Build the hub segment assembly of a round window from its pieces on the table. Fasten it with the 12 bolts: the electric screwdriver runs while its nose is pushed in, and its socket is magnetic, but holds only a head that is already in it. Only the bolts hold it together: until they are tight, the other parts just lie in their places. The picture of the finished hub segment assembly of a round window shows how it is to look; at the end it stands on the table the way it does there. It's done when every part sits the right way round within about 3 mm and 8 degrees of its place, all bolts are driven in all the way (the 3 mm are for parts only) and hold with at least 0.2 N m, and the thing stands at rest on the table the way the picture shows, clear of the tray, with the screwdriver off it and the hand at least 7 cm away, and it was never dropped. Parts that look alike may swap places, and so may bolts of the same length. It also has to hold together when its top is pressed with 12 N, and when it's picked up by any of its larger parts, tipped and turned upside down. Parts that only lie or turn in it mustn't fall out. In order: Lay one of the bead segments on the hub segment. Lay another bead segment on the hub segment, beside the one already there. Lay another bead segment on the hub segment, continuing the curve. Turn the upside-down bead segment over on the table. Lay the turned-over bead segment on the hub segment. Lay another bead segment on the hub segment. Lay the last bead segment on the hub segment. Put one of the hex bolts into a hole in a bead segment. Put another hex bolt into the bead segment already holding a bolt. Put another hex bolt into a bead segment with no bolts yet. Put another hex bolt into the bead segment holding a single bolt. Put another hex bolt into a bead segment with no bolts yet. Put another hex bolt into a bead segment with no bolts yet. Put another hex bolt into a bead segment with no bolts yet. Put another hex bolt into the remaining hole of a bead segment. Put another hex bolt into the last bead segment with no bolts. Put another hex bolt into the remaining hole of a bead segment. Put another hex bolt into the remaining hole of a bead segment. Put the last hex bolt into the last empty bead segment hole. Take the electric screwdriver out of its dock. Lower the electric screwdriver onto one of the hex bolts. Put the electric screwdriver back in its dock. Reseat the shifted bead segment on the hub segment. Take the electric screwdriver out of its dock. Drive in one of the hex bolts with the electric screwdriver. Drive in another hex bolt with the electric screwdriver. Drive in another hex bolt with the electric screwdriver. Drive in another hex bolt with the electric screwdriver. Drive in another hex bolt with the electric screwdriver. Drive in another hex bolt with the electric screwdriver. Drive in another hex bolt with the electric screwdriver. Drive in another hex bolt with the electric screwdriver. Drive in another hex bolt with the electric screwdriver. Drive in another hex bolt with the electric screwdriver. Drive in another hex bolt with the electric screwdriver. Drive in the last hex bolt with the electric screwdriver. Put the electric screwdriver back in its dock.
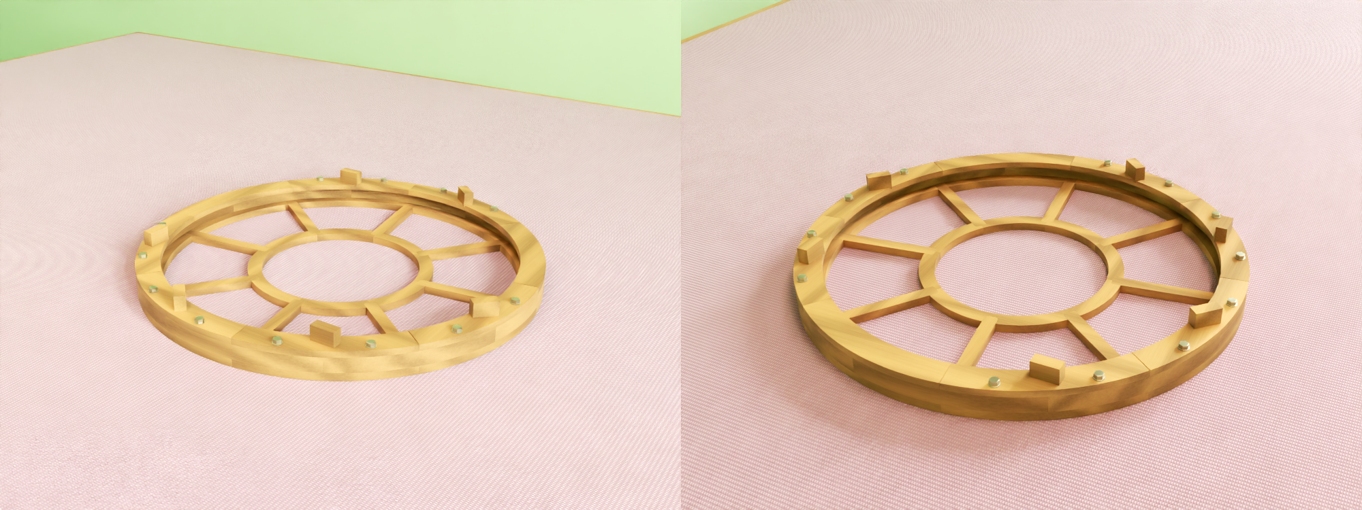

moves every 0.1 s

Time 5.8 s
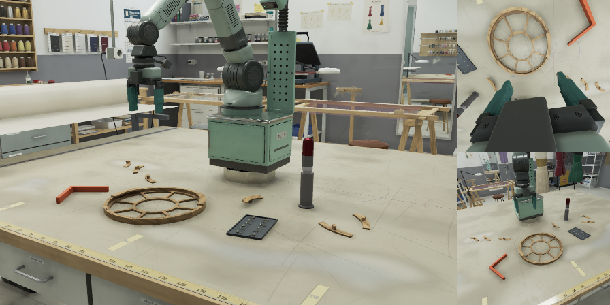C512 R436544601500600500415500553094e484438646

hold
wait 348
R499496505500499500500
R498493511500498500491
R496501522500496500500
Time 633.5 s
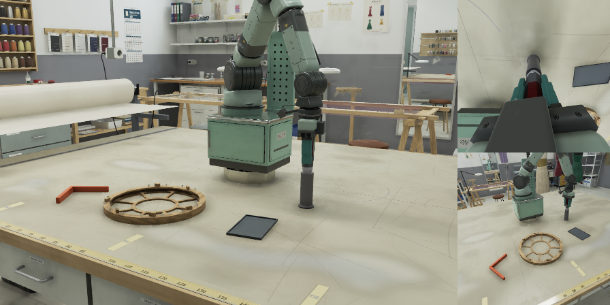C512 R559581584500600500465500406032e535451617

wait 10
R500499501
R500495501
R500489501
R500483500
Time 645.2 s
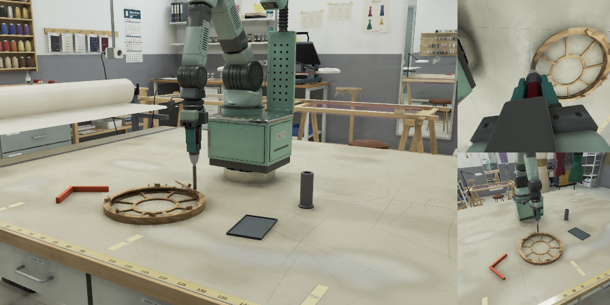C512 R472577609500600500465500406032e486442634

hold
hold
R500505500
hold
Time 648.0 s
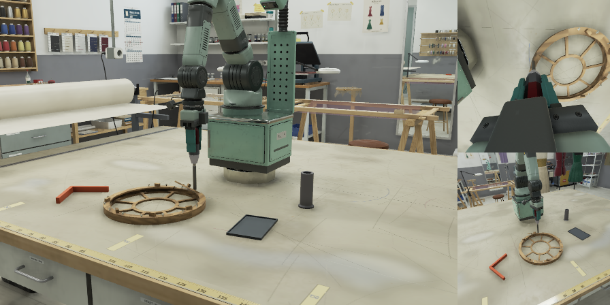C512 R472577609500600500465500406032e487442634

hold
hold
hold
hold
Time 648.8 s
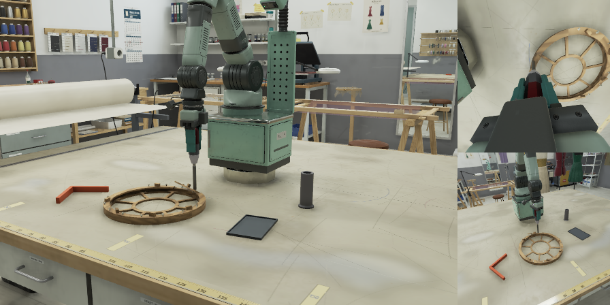C512 R472577609500600500465500406032e486442634

hold
hold
hold
hold
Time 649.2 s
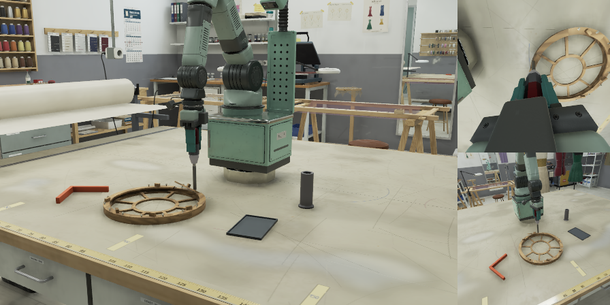C512 R472577609500600500465500406032e486442634

hold
hold
hold
hold
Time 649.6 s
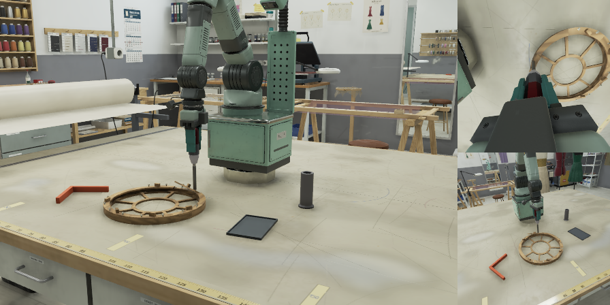C512 R472577609500600500465500406032e486442634

hold
hold
hold
R501507501
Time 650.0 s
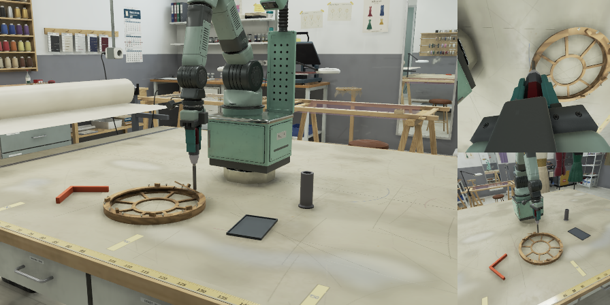C512 R472577609500600500465500406032e486442634

hold
hold
hold
hold
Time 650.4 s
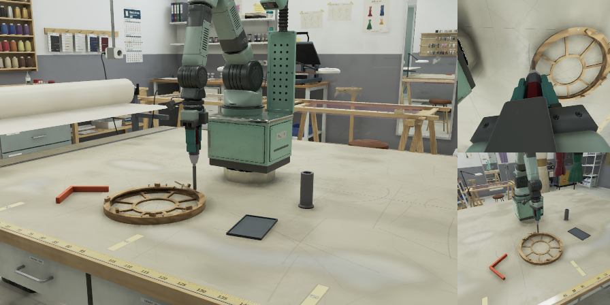C512 R472577609500600500465500406032e486442634

hold
R500507500
hold
hold
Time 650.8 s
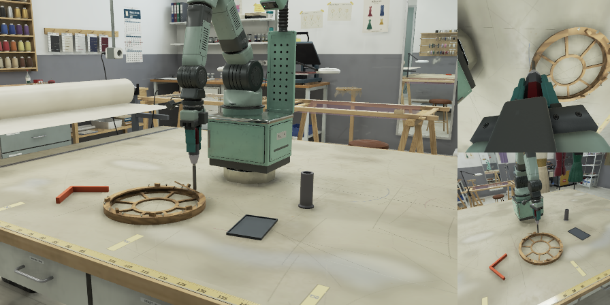C512 R472577609500600500466500406032e486442634

hold
hold
hold
hold
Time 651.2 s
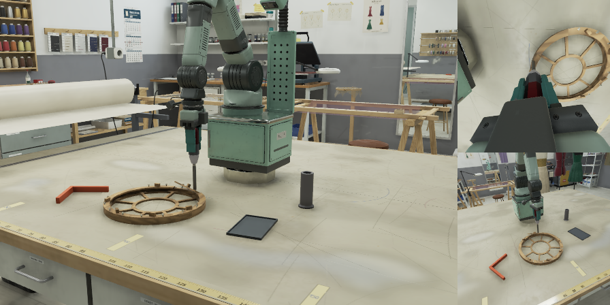C512 R472577609500600500466500406032e486442634

hold
hold
hold
hold
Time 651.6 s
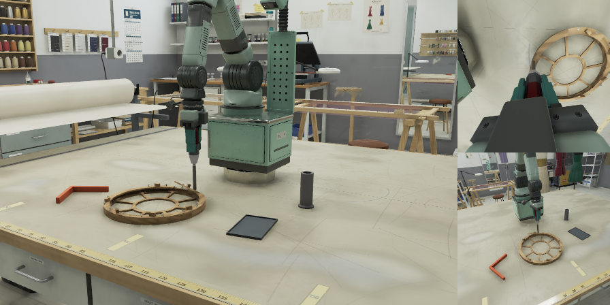C512 R472577609500600500466500406032e486442634

hold
hold
hold
hold
hold
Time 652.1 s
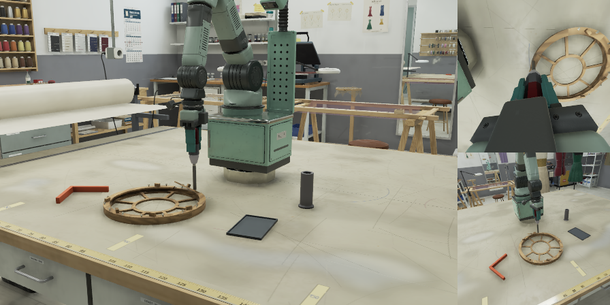C512 R472577609500600500466500406032e486442634

hold
hold
hold
hold
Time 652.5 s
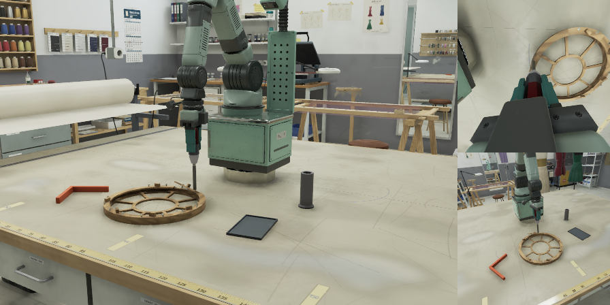C512 R472577609500600500466500406032e486442634

hold
hold
hold
hold
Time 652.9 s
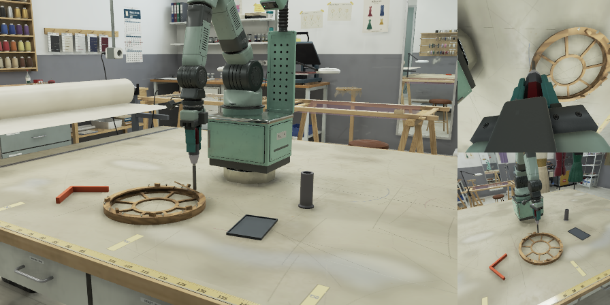C512 R472577609500600500466500406032e486442634

hold
hold
hold
hold
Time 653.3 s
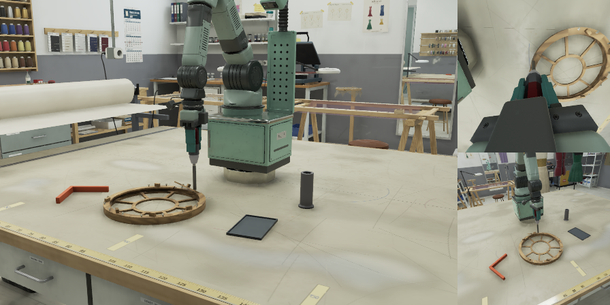C512 R472577609500600500466500406032e486442634

hold
hold
hold
hold
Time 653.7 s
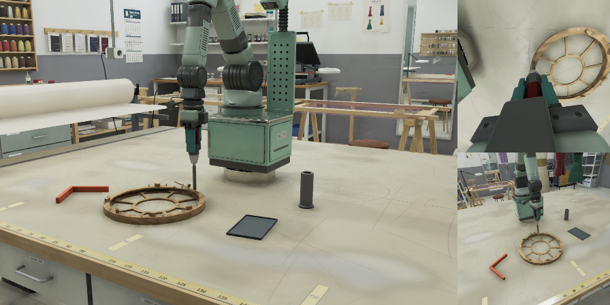C512 R472577609500600500466500406032e486442634

hold
hold
hold
hold
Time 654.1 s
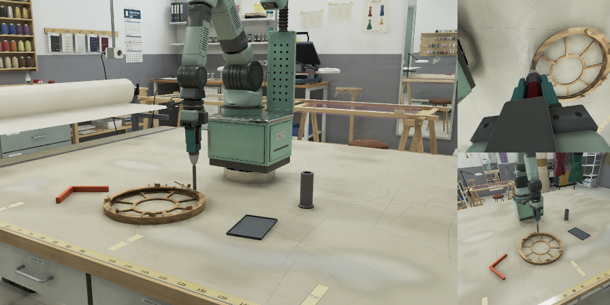C512 R472577609500600500466500406032e486442634

hold
hold
hold
hold
